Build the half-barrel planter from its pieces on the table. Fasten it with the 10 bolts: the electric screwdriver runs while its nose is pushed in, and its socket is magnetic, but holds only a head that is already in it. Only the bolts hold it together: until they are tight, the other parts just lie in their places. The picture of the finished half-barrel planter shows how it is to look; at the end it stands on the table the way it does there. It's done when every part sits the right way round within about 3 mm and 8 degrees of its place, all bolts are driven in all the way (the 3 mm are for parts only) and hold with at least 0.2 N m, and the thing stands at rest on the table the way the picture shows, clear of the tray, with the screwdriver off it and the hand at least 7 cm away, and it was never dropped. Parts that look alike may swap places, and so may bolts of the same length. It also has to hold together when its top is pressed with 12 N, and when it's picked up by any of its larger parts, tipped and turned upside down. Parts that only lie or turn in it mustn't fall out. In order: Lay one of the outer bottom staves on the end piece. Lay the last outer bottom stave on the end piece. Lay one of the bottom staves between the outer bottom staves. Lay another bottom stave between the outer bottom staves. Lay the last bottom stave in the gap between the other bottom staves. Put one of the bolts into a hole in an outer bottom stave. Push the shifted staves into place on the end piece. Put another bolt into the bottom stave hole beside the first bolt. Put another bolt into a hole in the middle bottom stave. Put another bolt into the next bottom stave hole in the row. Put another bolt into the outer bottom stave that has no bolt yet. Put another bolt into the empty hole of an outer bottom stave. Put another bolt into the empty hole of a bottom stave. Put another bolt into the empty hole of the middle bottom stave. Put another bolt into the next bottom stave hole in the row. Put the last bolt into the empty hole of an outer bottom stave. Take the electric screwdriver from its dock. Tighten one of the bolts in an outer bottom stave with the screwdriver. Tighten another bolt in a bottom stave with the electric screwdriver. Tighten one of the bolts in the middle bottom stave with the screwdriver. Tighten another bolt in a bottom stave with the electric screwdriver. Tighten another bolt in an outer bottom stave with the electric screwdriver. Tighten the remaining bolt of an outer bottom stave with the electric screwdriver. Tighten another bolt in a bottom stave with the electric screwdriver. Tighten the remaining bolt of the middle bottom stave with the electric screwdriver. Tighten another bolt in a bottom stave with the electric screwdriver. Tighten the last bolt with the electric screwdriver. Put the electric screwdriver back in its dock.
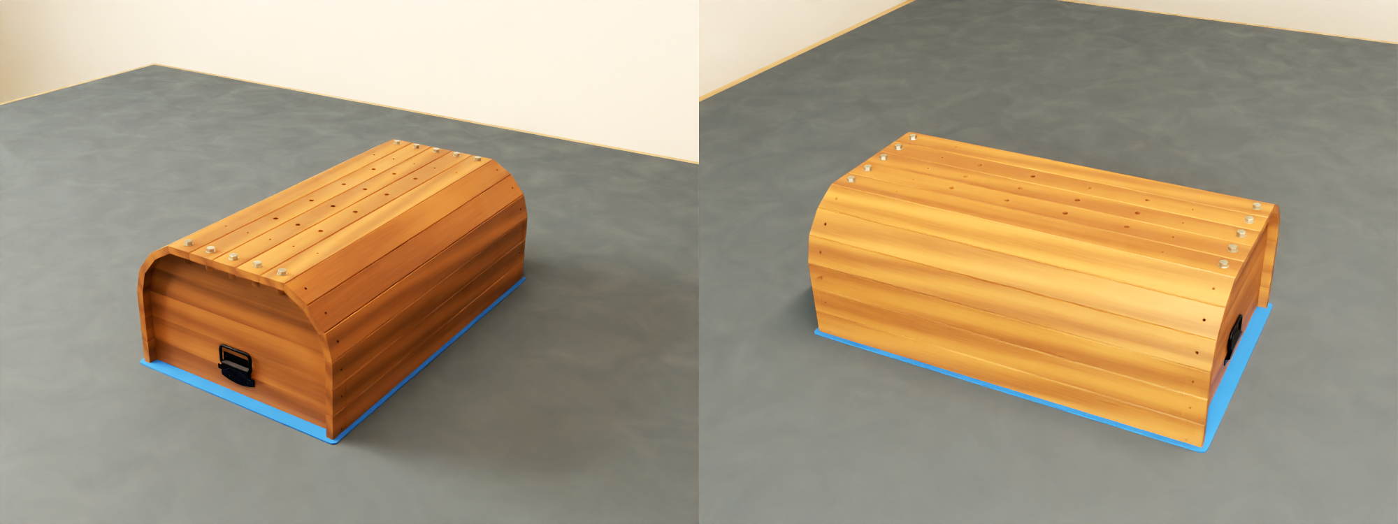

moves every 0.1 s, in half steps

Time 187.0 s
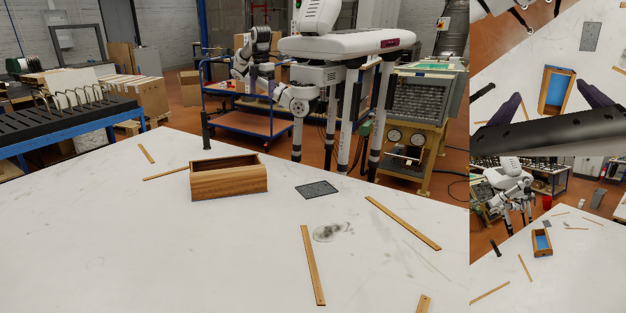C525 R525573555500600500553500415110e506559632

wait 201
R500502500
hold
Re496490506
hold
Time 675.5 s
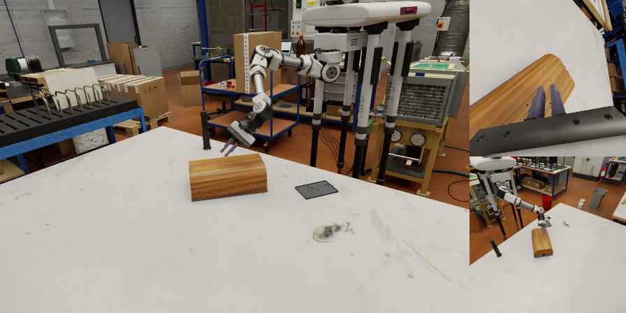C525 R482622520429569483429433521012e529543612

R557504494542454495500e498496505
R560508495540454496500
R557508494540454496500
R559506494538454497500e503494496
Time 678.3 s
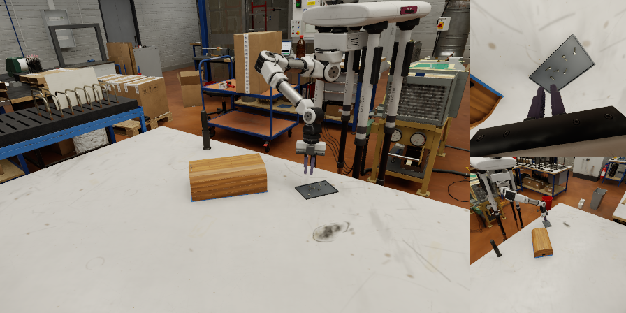C525 R569647514494598481598502479012e534547596

R556536497505442497500
R550540498504448498500
R543542497501456497500
R534540497499464498500
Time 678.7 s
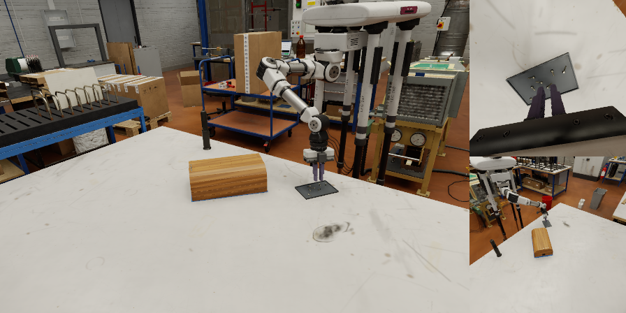C525 R578655513502598482599501514012e535554592

R525532497499474498500
R517522498499482498500
R511512499499490498500
R506508499500494500500
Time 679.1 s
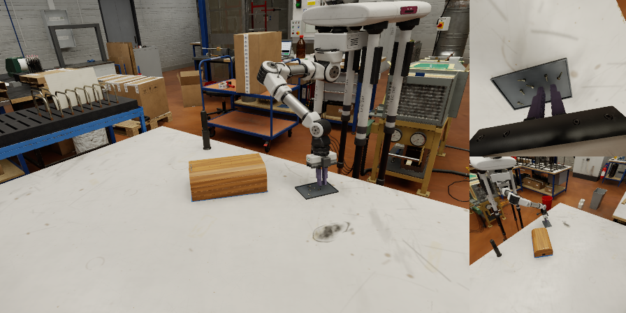C525 R582659513505598482597500526012e535558590

R504504498500496500500
R502502499
hold
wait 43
R501502502
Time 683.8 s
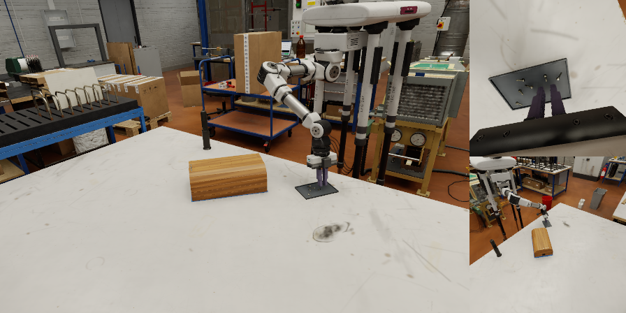C525 R582660513505598482596500527012e535558589

R499504512500502500500
R495504522500506500500
R493504530500510500500
R491506531500510500500
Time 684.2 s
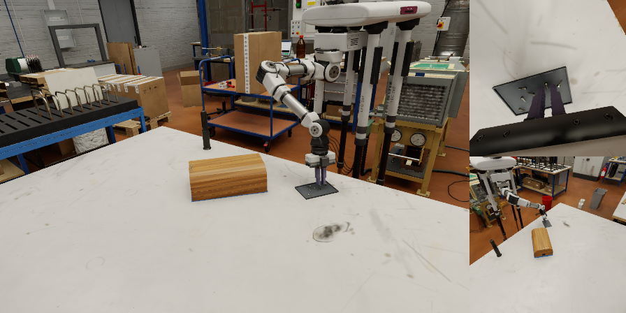C525 R581661518504598482597500522012e534558592

R493510521
R498512510500504500500
R499510503
R500506500
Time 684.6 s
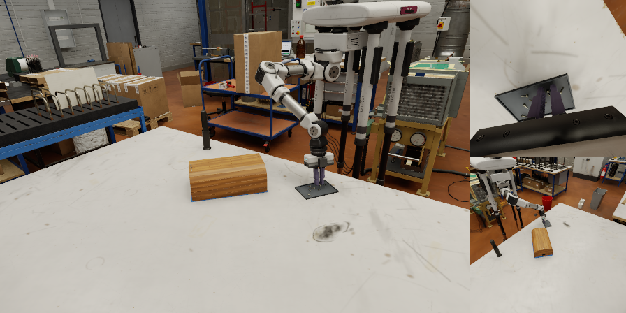C525 R580663520504598482598500520012e533558593

hold
R500502500500500500488
hold
hold
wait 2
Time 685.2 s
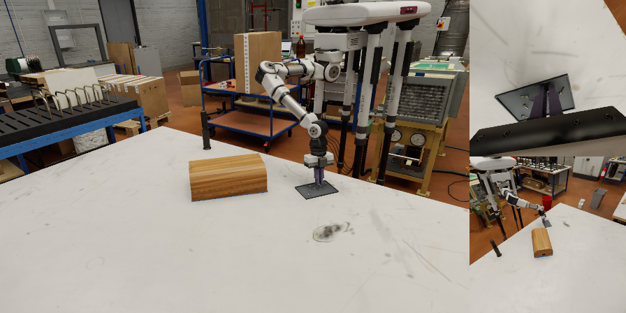C525 R581663520504598482598500520006e533558593

hold
hold
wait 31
R500490500
R498476501
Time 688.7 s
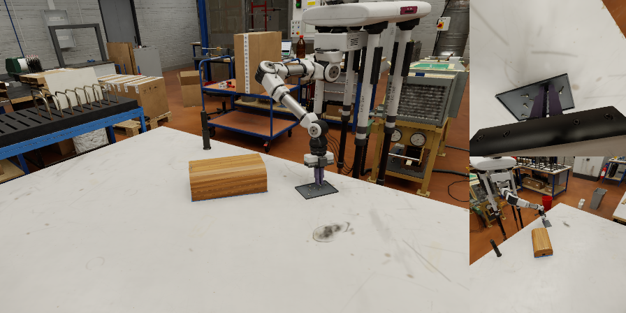C525 R581661520504598482598500520006e533558593

R491464500500508500500
R481462502501518502500
R470458503501532502500
R459452502499542503500
